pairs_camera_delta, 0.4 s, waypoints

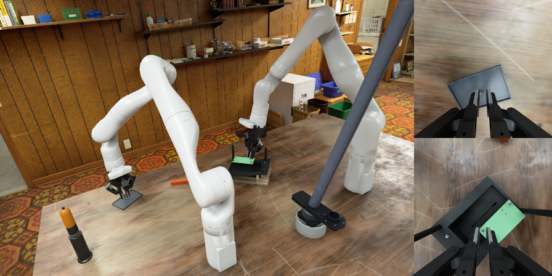R 206 71 1173, -13 93 34, -43 -36 83, 12. L -360 242 1092, 9 87 48, -81 34 -47, 12. Camera 708, -9 -89 -44

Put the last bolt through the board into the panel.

L: position x=-1 y=-6 z=+0 rotation rx=+0.6 ry=-25.1 rz=-14.2 grip=-3
